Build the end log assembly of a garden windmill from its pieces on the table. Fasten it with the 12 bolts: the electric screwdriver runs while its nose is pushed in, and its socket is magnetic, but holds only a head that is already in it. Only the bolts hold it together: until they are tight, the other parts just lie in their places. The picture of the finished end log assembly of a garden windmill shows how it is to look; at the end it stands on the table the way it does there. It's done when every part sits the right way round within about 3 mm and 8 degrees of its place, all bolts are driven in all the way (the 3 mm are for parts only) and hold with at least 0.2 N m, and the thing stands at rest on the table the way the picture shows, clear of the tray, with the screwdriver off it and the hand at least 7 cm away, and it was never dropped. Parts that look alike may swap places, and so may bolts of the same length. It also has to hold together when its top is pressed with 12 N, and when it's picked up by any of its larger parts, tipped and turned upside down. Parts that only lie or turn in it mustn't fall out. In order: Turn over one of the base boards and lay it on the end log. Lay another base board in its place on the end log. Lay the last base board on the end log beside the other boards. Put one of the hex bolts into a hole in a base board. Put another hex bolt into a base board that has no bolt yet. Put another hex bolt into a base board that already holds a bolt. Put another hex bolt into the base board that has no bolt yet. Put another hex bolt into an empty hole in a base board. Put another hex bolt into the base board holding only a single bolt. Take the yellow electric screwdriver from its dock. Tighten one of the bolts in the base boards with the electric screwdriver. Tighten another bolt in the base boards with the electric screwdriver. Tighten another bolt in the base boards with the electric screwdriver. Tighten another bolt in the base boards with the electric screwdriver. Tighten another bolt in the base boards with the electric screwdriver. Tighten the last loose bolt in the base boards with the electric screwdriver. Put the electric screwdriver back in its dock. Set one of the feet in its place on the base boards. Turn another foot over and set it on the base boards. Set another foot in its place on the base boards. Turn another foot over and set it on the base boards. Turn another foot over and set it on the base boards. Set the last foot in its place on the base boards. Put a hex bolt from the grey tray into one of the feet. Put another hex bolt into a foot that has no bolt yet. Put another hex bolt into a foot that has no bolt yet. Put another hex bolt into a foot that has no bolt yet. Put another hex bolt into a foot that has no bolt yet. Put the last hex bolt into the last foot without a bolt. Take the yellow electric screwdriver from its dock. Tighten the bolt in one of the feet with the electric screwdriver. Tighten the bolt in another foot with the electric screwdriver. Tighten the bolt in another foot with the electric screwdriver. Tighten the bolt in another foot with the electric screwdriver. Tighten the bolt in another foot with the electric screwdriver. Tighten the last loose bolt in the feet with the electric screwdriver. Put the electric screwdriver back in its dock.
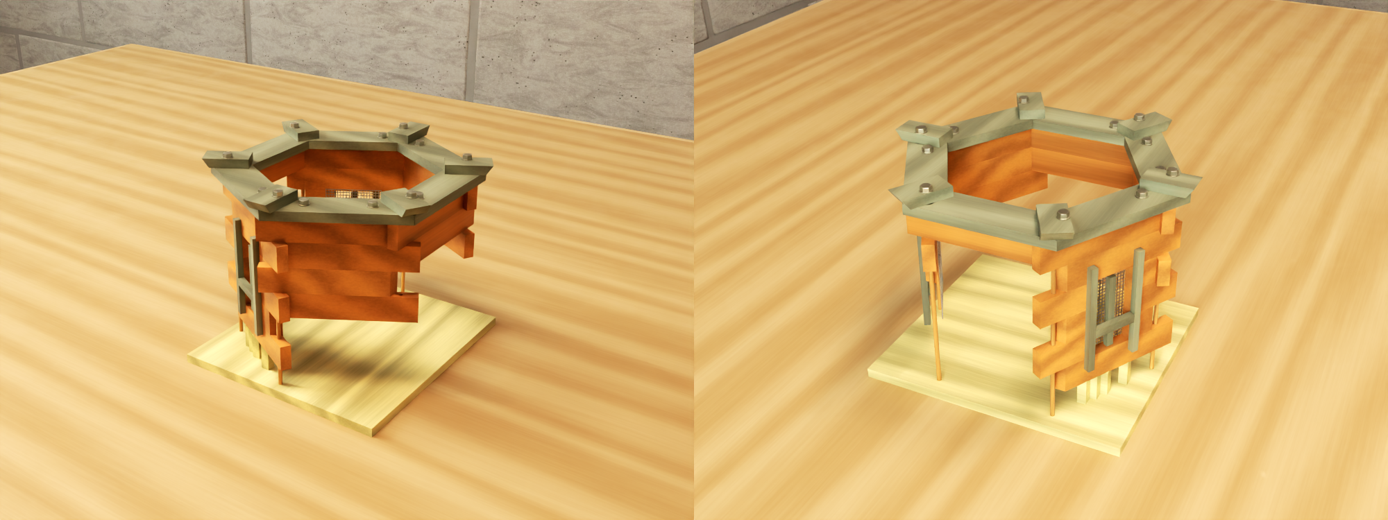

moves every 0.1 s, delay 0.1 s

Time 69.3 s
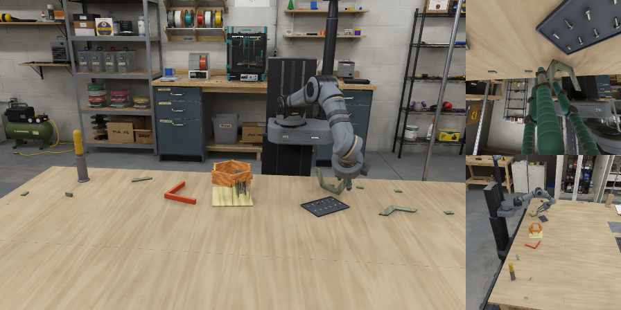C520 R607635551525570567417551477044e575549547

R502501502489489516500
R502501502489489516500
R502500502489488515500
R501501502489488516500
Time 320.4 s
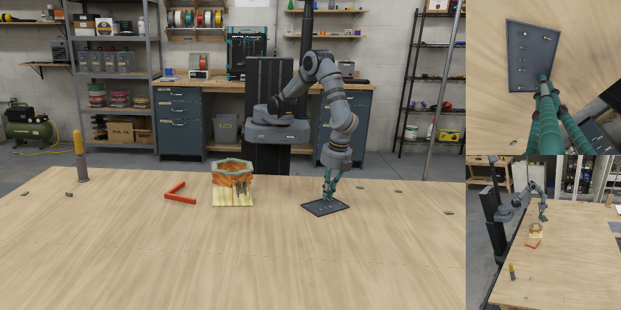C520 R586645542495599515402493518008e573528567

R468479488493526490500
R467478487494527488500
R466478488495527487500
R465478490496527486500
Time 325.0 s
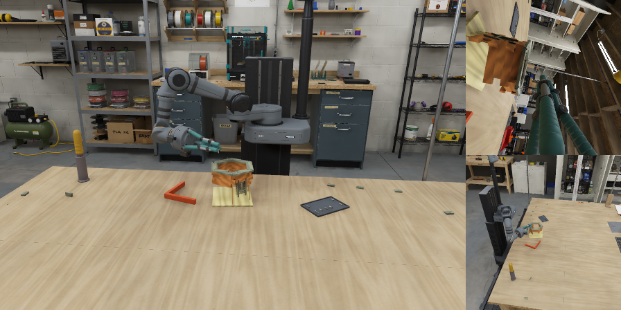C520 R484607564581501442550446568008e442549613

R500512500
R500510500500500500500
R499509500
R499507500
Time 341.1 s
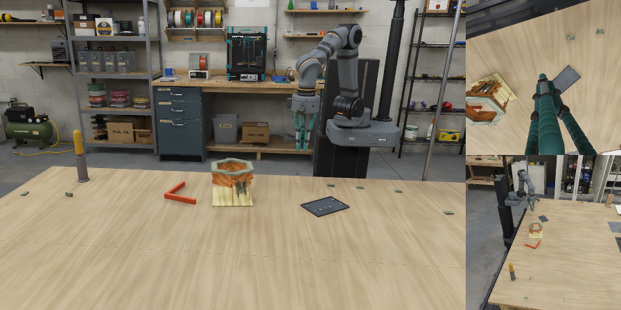C520 R565607567499600500593501538014e607507599

hold
hold
hold
hold
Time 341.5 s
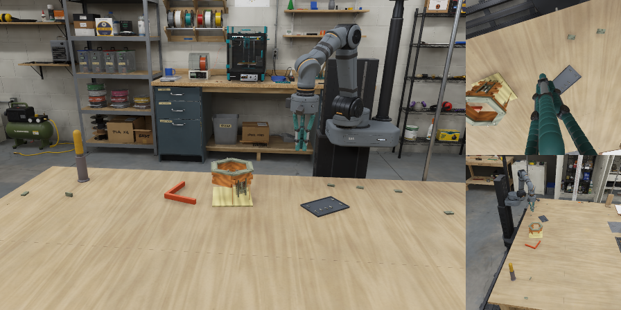C520 R565607567499600500593501538014e606507599

hold
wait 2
R500500499500500500503
R503504493499502500500
R507509485498505499497
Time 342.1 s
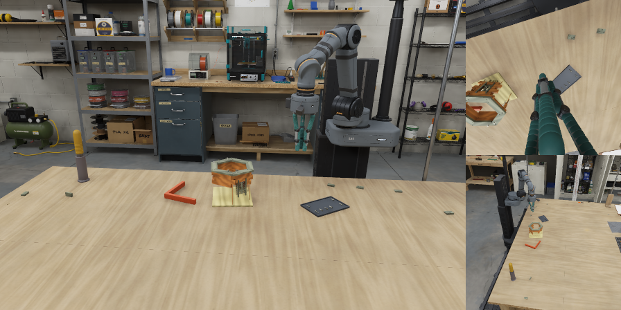C520 R565607566499600500593501537018e607507599

R512517477498509499500
R513524469497511499500
R514528465496513498500
R514529464495515498500
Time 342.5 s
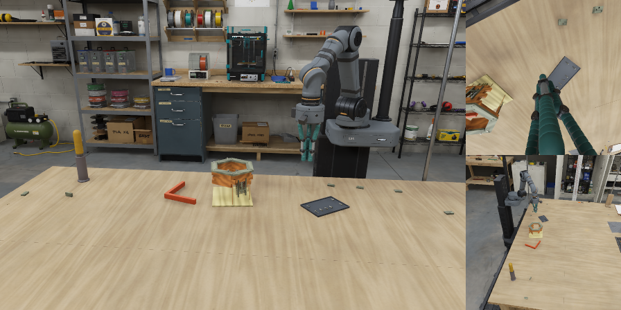C520 R570615555501600496597500524012e605509593

R516530463495515498500
R518530462495515497500
R517529461495515497500
R516529461495514497500
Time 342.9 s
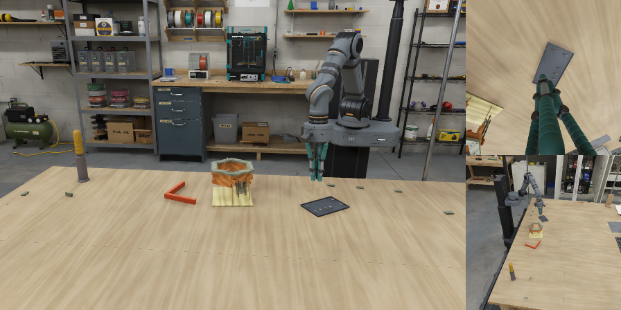C520 R577629539504599490600496502012e603514580

R514527466496512498500
R512523473496511498500
R509518481497508498500
R505514488498504499500
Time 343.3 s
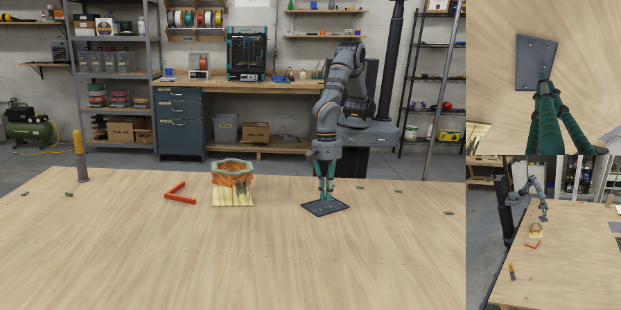C520 R582640526506599485598492484012e602522568

R502508494
hold
hold
hold
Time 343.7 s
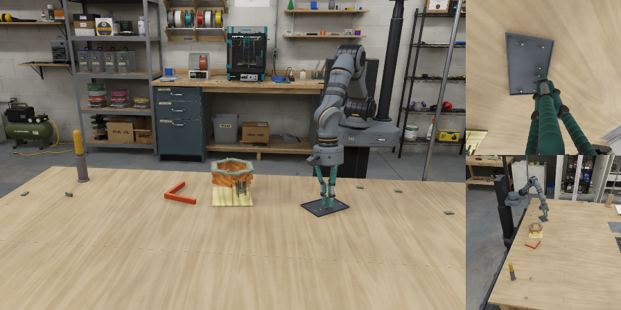C520 R583643523506598484598491483012e601525565

hold
hold
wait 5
R498502498499500500500
R494503497
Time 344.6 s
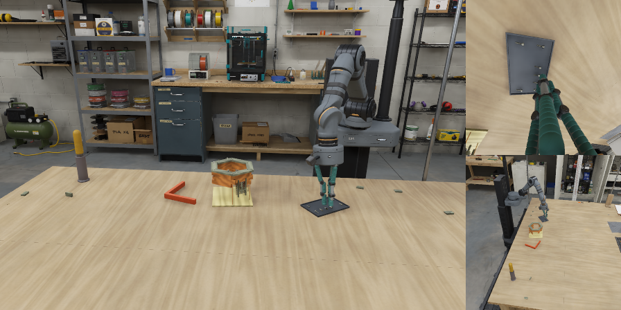C520 R583643523506598483598491483012e601524565

R492504497499499500500
R492504497500498500500
R493505497500498500500
R495505498
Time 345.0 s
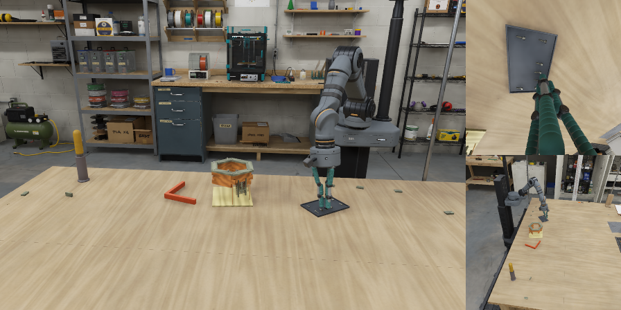C520 R580644522506598483598491484012e599526565

R497505499
R499504500
R499502500
hold
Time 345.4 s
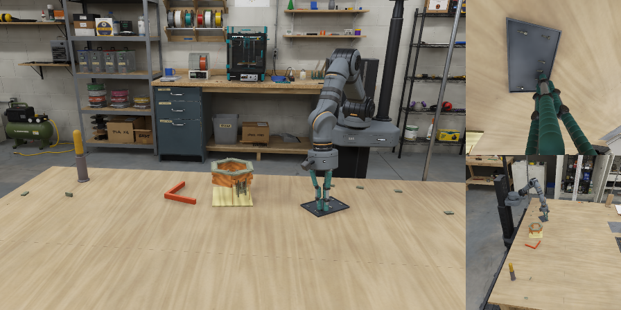C520 R579646521506598483598491485012e597528563

hold
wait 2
R501501500
R501501500501499500500
R501502500
